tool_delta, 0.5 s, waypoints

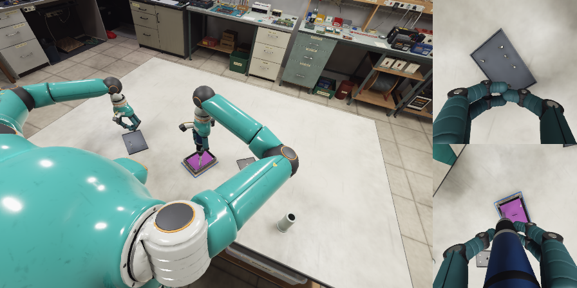R -15 592 518, -2 100 2, -38 -3 93, 27, tips 0 -22 144, 12 22 146, -12 21 146. L -366 701 694, 10 99 -5, -98 10 14, 0, tips 0 5 128, 12 -4 130, -12 -4 130. Base. Camera 1530, 6 74 66, 100 -8 0

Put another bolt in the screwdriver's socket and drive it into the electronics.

R500500498500500500485t500531485i500476491m500475489 L514442478528519430500t500498499i500501500m500501499 B500500500
